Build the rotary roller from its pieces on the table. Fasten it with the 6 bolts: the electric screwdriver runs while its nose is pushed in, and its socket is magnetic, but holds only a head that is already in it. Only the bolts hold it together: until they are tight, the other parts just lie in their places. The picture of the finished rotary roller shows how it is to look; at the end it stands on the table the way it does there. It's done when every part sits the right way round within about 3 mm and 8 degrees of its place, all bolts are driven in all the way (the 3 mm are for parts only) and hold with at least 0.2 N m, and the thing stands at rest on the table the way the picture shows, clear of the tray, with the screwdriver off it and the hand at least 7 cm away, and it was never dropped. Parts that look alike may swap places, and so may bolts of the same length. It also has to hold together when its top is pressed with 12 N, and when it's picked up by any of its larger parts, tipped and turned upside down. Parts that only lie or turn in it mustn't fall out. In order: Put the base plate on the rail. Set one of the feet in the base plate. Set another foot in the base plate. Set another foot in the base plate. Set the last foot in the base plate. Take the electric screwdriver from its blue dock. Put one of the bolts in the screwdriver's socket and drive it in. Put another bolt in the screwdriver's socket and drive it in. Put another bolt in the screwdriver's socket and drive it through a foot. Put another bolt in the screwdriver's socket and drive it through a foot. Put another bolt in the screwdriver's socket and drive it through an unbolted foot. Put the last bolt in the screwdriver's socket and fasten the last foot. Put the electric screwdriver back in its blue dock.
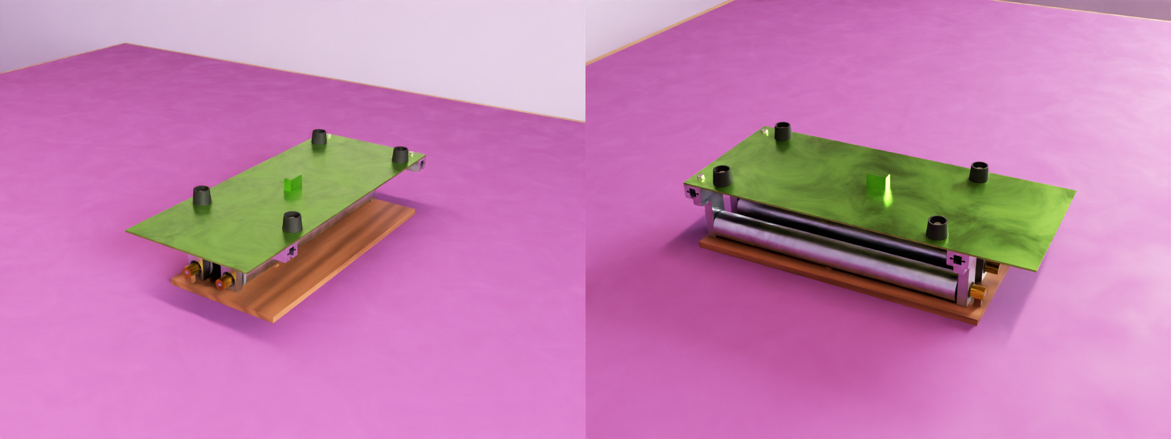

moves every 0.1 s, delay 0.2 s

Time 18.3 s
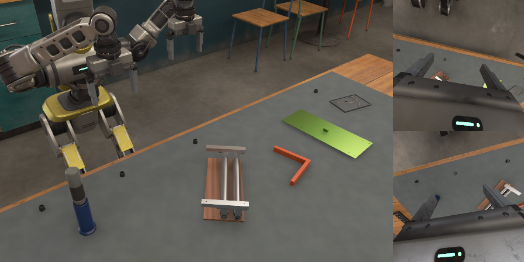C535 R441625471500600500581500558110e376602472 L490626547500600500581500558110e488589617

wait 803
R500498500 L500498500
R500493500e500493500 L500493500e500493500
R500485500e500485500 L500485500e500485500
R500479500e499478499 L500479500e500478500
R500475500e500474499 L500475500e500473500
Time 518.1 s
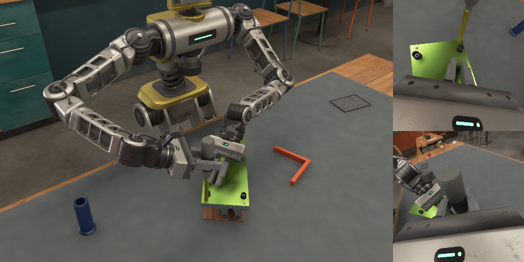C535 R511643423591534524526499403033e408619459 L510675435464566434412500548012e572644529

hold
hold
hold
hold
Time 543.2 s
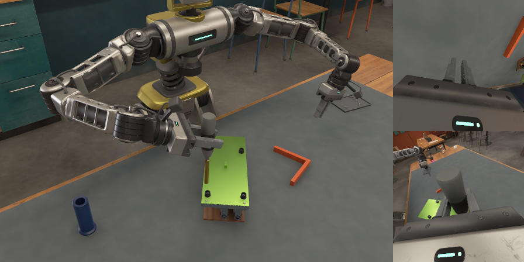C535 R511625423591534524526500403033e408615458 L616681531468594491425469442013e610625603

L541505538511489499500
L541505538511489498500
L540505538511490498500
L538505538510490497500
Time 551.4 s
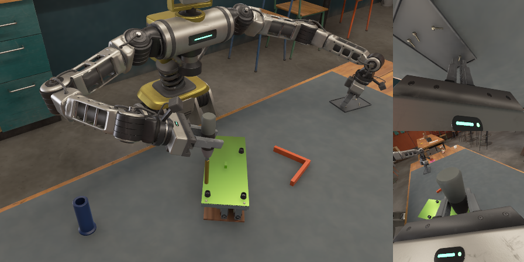C535 R511625423591534524526500403033e408615458 L654692568474596514452500412008e611625601

L500502500
L500502500500500500491
hold
hold
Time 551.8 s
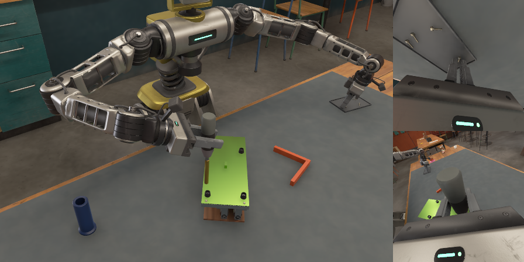C535 R511625423591534524526500403033e408615458 L654693568474596514452500412008e610625600

L499502499
hold
hold
hold
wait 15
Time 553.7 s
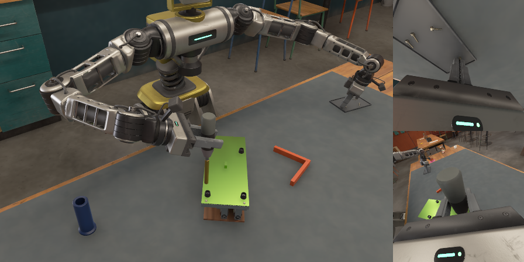C535 R511625423591534524526500403033e408615458 L654693568474596514452500412001e610625600

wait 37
R503499504500501500500 L499499500
R506498508500502500500 L499495500
R509498513500504500500 L498489498500501500500
R510498516500505500500 L495484495499502501500
R510498516501504500500 L488483488496504503500
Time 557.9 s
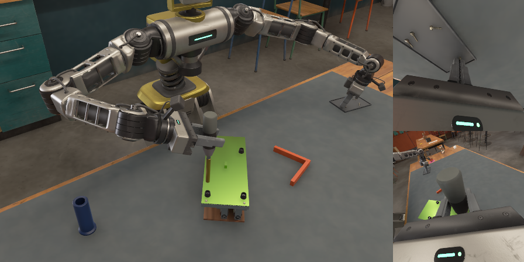C535 R512625424591534523524500403033e407615459 L654692568474596514452500412001e610625601

R509498513500503499500 L481485481494507504500
R506498507500502499500 L473489473492510505500
R502499503500501500500 L466492467490512506500
L463494463488513506500e500498503
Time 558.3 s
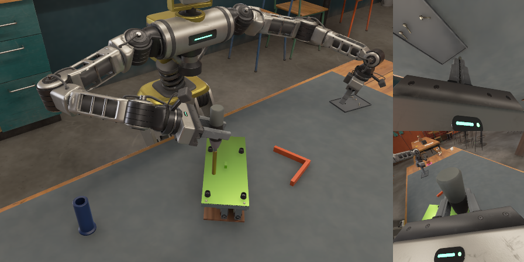C535 R517625431593534517518500402033e405614460 L649685563472595511447494415001e610623603

Re499497500 L462495461488513506500
L461494461487513506500
L460495461487514505500
L460495462487513504500
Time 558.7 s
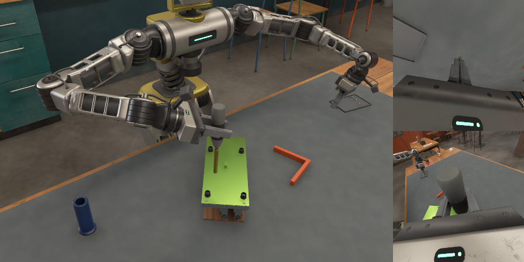C535 R517625431593534516517500402033e405614460 L633683548465594502433477429001e610623605

L460496461486513504500
L461495461486513504500
L462495461486513504500
L462494461486512503500
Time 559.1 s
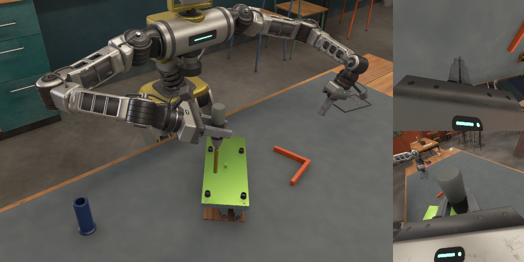C535 R517625431593534516517500402033e405613460 L614680529457590491422458453001e610626601

L463494461485512502500
L464494462485512502500
L465495463485512502500
L463495463484511501500
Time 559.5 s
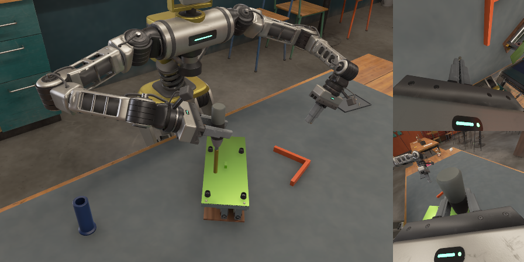C535 R517625431593534516517500402033e405613460 L597678513451585481418447478001e610632593

L461495462484511501500
L461495462484511500500
L461495462484511500500
L462495462484510499500
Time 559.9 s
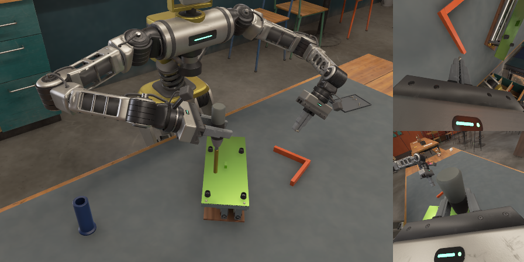C535 R517625431593534516517500402033e405613460 L583676499445579472417444502001e609636586

L463495463484509499500
L463494463483509499500
L463495463483509498500
L462495462483509498500
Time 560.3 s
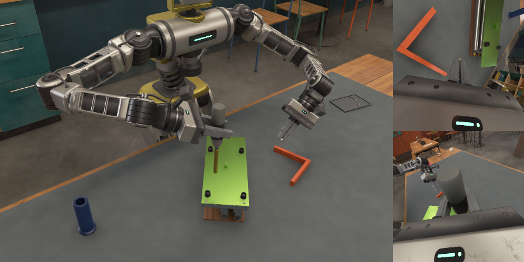C535 R517625431593534516517500402033e405613460 L564673481440571462420448531001e603644572

L462494462483508497500
L462494462483508497500
L462494462483507497500
L462495462482507496500
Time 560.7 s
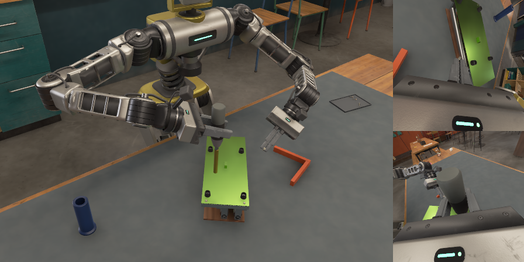C535 R517625431593534516517500402033e405613460 L549671467437563455424459550001e598648562

L463495462482506496500
L464494463483506496500
L464494463484505496500
L467495466486504496500
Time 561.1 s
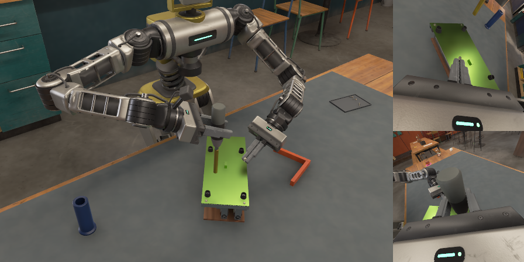C535 R517625431593534516517500402033e405613460 L532669451434553447429478567001e588651549

L470496470489503497500
L476497475493502498500
L481498479496501499500
L487499486498500499500
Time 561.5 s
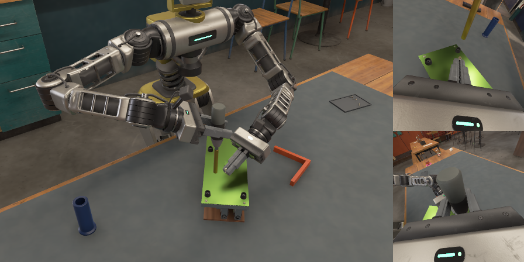C535 R517625431593534516517500402033e405613460 L517667437432545441433496574001e577651537

L491499492
L496499496
hold
hold
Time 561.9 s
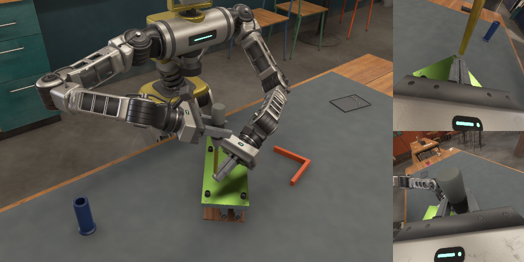C535 R517625431593534516517500402033e405613460 L510666430432543440434500575001e570650531

hold
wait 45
R499501500
R498504499
R498506499
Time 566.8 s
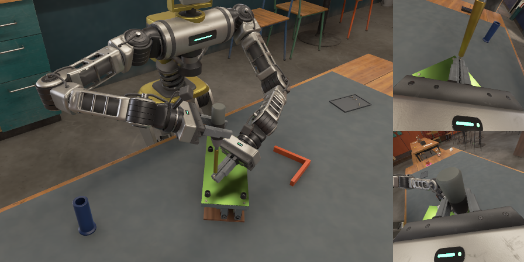C535 R517625431593534516517500402033e405613460 L510666430433543440434500575001e570649531

R499506499
R499504499
R498502499
hold
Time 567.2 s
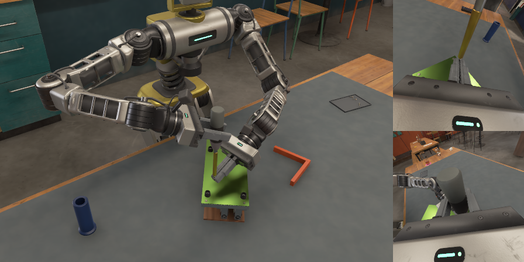C535 R517627431593534516517500402033e404614460 L510666430433543440434500575001e570649531

R500500499
R502500499
R502500501
R500499502
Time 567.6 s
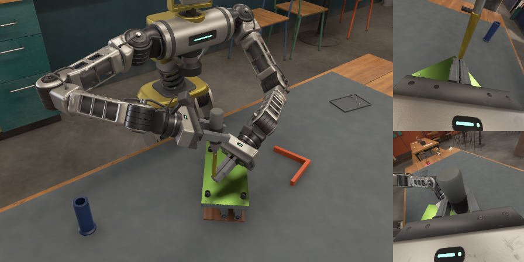C535 R516627431593534517517500402033e404614461 L510666430433543440434500575001e570649531

hold
R498499500
hold
R499500499
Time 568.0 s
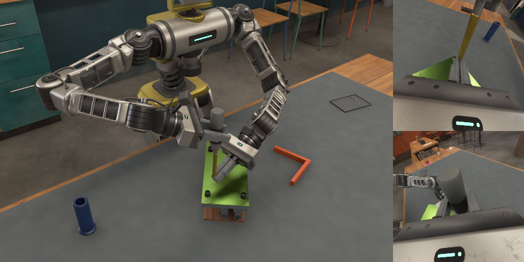C535 R516627431593534516517500402033e404614461 L510666430433543440434500575001e570649531

R500500499
R501500499
R501499500
R501499501
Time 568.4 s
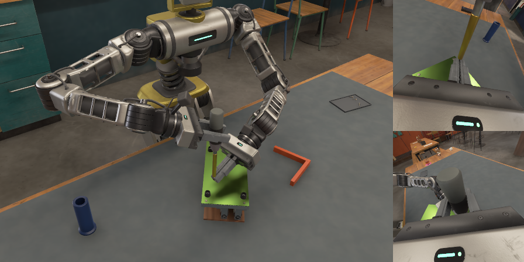C535 R516628431593534517517500402033e404614461 L510666430432543440434500575001e570649531

R500499501
hold
hold
hold
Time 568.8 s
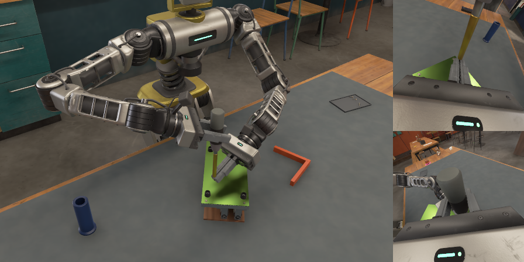C535 R516628431593534516517500402033e405614460 L510666430432543440434500575001e570649531

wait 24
L500501500500500500514
hold
R499500500
hold
L500499501
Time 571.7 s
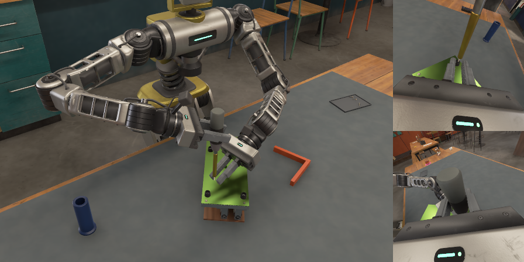C535 R517628431593534516517500402033e404614461 L510666430432543440434500575015e570650531

L503497503
L506497505500500500497
L506498509502500497507
L503501512505500494500
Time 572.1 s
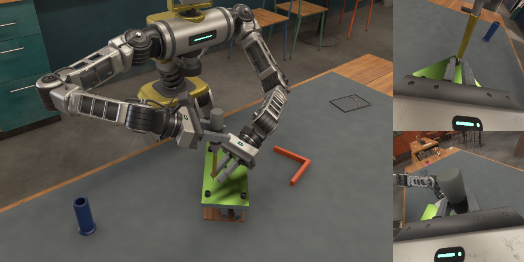C535 R516628431593534516517500402033e404614461 L511666431433543440434500575015e571650531

R496500497 L500506512508500491500
R493501494 L497512512511500489500
R491506493 L495515509510500489500
R492510493 L494516506508500491500
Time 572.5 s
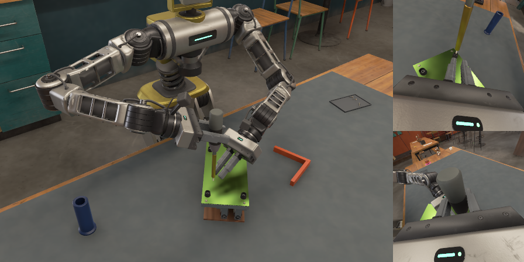C535 R515628430593534516517500402033e404614461 L512667436438555444434500575012e575647532

R494513494 L496512503505500495500
R496513496 L498507502503500498500
R498511499 L500504501
R500507500
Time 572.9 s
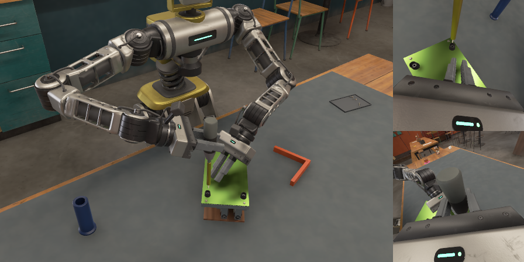C535 R512633427593534516517500402033e403614462 L510673438444567450433500575012e573644529

R500503500
hold
hold
hold
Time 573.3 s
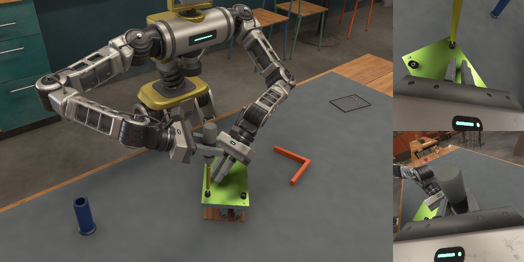C535 R512636427593534516517500402033e403615462 L510674438444567451433500575012e573644529

hold
hold
hold
hold
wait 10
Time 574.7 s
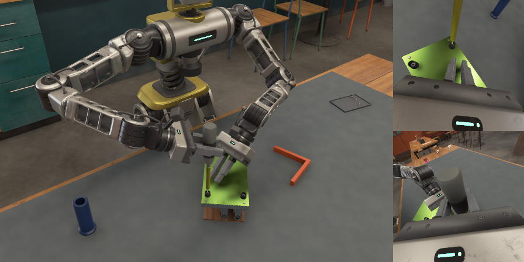C535 R512636427593534516517500402033e403615462 L510674438444567451433500575012e573644529

hold
hold
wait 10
R500500500
R500501500
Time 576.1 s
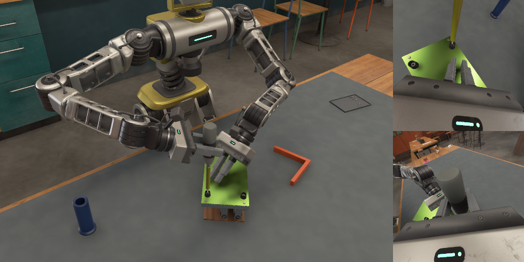C535 R512636427593534516517500402033e403615462 L510674438444567451433500575012e573644529

R500502500
R500502500
R500502500
R500502500
R499502501
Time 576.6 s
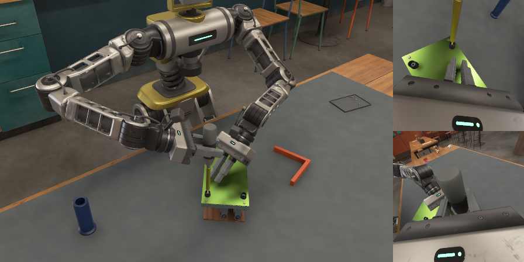C535 R512636427593534516517500402033e403615462 L510674438444567451433500575012e573644529

hold
R500501500
R500502500
R500503500
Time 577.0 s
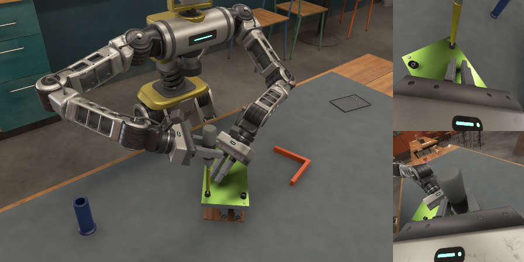C535 R512637427593534516517500402033e403615462 L510674438444567451433500575012e573644529

R500502500
R500502501
R500502501
R499502500
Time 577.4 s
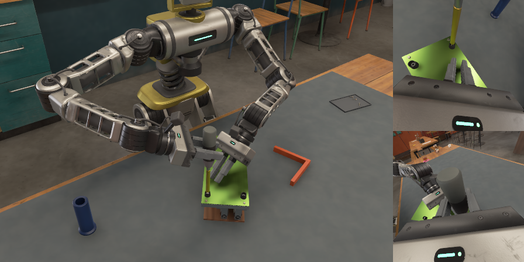C535 R512639427593534516517500402033e403616462 L510674438444567451433500575012e573644529

R499501500
R499501501
R499501500
R500501499
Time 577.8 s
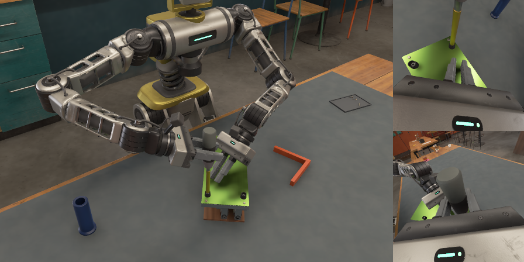C535 R512639427593534516517500402033e403616462 L510674438444567451433500575012e573644529

R501500500
hold
hold
hold
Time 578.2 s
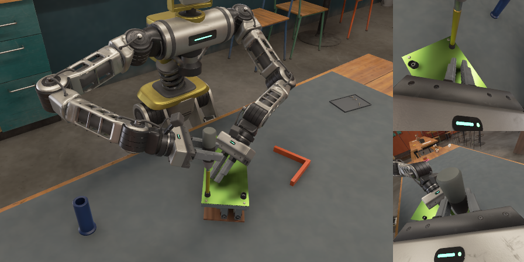C535 R512639427593534516517500402033e403616462 L510674438444567451433500575012e573644529

hold
hold
hold
R500500500
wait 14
R500501500
hold
R499502501
hold
hold
R499501500
hold
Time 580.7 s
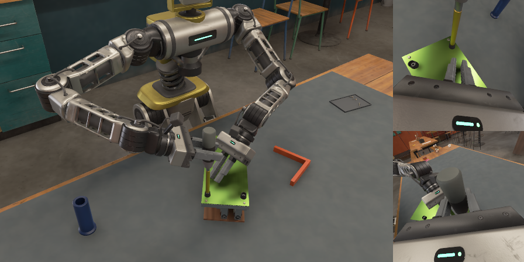C535 R512639428593533516517499401033e403616462 L510674438444567451433500575012e573644529

R500501500
R501501500
hold
R500501500
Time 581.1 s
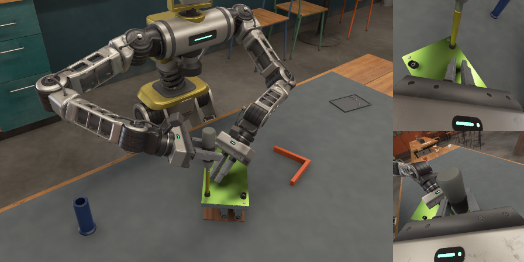C535 R512639428593533516517500402033e403616462 L510674438444567451433500575012e573644529

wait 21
R500502500
R500504500
R500505500
R500505500
